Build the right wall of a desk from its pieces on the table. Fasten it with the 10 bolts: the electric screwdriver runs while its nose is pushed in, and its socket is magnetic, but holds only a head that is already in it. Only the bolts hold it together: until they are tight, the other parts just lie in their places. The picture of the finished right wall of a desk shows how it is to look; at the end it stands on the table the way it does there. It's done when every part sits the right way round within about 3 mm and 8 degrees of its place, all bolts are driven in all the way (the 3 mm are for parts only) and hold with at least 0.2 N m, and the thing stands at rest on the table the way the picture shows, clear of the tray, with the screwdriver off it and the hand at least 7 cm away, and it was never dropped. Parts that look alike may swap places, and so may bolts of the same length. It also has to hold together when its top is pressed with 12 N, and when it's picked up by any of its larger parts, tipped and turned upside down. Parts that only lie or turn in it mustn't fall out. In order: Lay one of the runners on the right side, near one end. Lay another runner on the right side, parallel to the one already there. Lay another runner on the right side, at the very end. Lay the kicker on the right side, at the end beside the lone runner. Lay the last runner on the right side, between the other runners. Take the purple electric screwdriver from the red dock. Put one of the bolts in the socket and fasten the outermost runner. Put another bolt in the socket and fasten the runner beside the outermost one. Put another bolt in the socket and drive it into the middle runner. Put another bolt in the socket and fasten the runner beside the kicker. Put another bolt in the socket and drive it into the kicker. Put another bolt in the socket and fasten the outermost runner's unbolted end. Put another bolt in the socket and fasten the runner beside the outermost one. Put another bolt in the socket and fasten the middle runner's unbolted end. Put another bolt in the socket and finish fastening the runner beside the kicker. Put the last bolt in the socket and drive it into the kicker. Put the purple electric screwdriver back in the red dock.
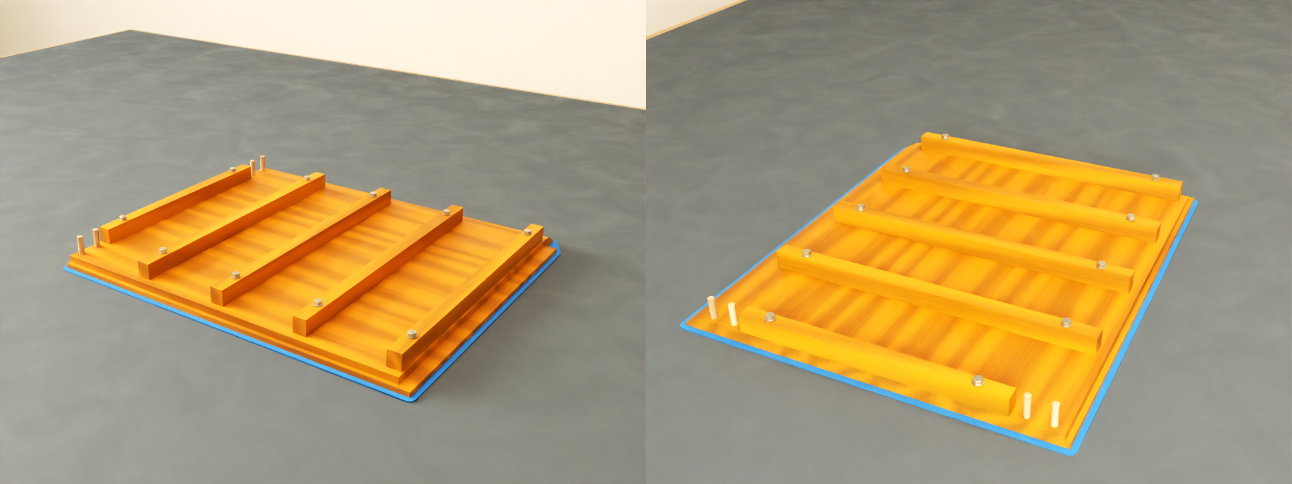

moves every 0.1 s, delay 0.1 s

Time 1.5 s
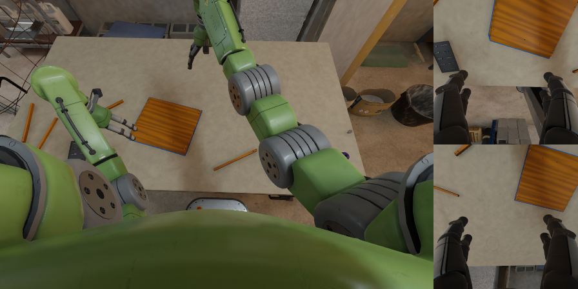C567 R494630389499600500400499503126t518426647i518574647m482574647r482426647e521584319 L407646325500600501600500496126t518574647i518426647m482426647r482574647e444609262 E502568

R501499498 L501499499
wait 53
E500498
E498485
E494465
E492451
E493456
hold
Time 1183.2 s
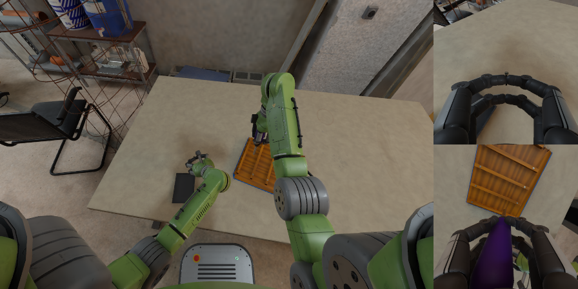C556 R542647359498600498500498400008t519481645i518505645m482506645r482480645e546604284 L474690357459563566586504550000t519507630i518494630m482494631r482505631e455639253 E500556

Ri506474483m507478487r507527487 L496497501490502494500
Ri506474483m507478487r507527487 L496498501490502494500
Ri506474483m507478487r507527487 L496499501490502493500
Ri506474483m507478487r507527487 L496499501491502493500
Ri506474483m507478487r507527487 L497498501491501493500
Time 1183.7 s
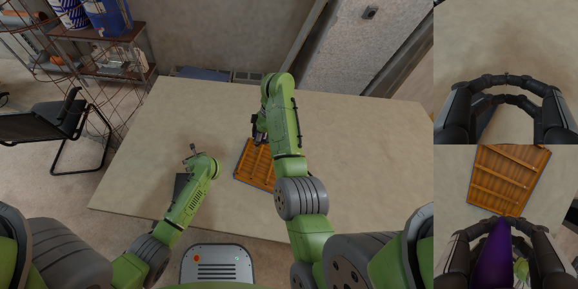C556 R542647359498600498500498400008t519481645i518505645m482506645r482480645e546604284 L472690358469578555589502546000t519507630i518494630m482494631r482505631e454637255 E500556

Ri506474483m507478487r507527487 L497498500491501494500
Ri506474483m507478487r507527487 L499498500491500494500
Ri506474483m507478487r507527487 L500499499490500493500
Ri506474483m507478487r507527487 L502500498490500493500
Ri506474483m507478487r507527487 L504501498491499493500
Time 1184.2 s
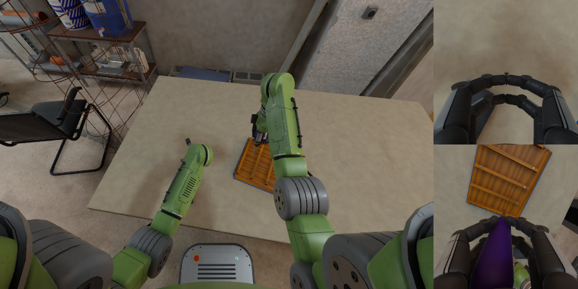C556 R542647359498600498500498400008t519481645i518505645m482506645r482480645e546604284 L472690358480589541589500545000t519507630i518494630m482494631r482505631e455635260 E500556

Ri506474483m507478487r507527487 L508502496491498494500
Ri506474483m507478487r507527487 L510503495490498494500
Ri506474483m507478487r507527487 L512503494490497493500
Ri506474483m507478487r507527487 L513504493490496493500
Ri506474483m507478487r507527487 L513504491490496494500
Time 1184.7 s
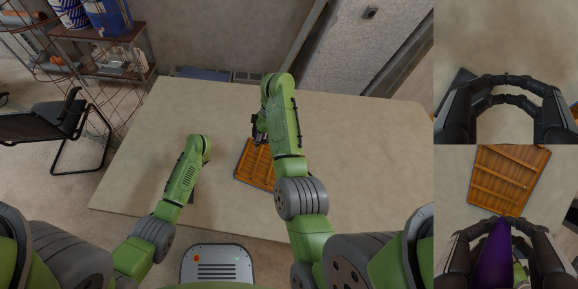C556 R542647359498600498500498400008t519481645i518505645m482506645r482480645e546604284 L477692356489596524587497549000t519507630i518494630m482494631r482505631e457633267 E500556

Ri506474483m507478487r507527487 L513504491490496494500
Ri506474483m507478487r507527487 L513504492490495494500
Ri506474483m507478487r507527487 L514504493489495494500
Ri506474483m507478487r507527487 L514506493490496495500
Ri506474483m507478487r507527487 L512510493491497495500
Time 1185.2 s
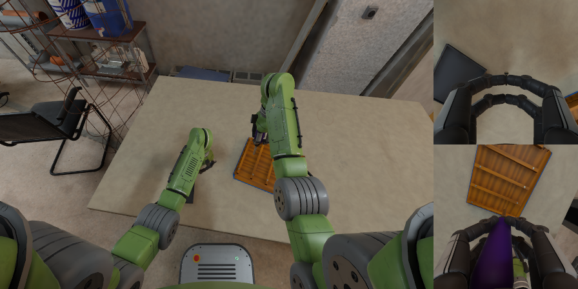C556 R542647359498600498500498400008t519481645i518505645m482506645r482480645e546604284 L484695352498600505583499556000t519507630i518494630m482494631r482505631e459631274 E500556

Ri506474483m507478487r507527487 L509517494493497496500
Ri507474483m507478487r507527487 L506521497495498497500
R499498498i507474483m507478487r507527487 L503522498
Ri507474483m507478487r507527487 L501518499
Ri507474483m507478487r507527487 L500510498
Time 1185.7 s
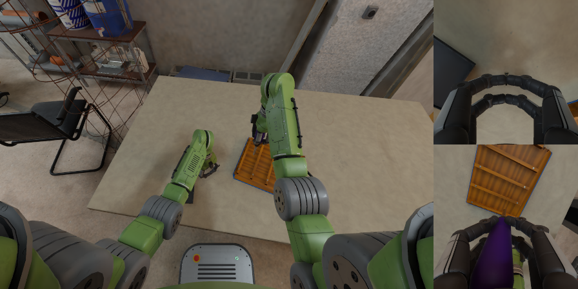C556 R542647359498600498500498400008t519481645i518505645m482506645r482480645e546604283 L488705349503600495581501559000t519507630i518494630m482494631r482505631e461630280 E500556

Ri507474483m507478487r507527487
Ri507474483m507478487r507527487 L500499499
Ri507474483m507478487r507527487
Ri507474483m507478487r507527487
Ri507474483m507478487r507527487
Ri507474483m507478487r507527487
Ri507474483m507478487r507527487 L499500499
Ri507474483m507478487r507527487 L499502499
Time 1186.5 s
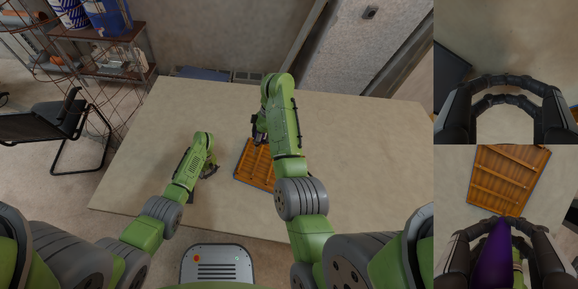C556 R542647359498600498500498400008t519481645i518505645m482506645r482480645e546604283 L489707350503600496581500559000t519507630i518494630m482494631r482505631e461631280 E500556

Ri507474483m507478487r507527487 L499502499
Ri507474483m507478487r507527487 L499502499
Ri507474483m507478487r507527487 L499502499
Ri507474483m507478487r507527487 L499503498
Ri507474483m507478487r507527487 L499502498
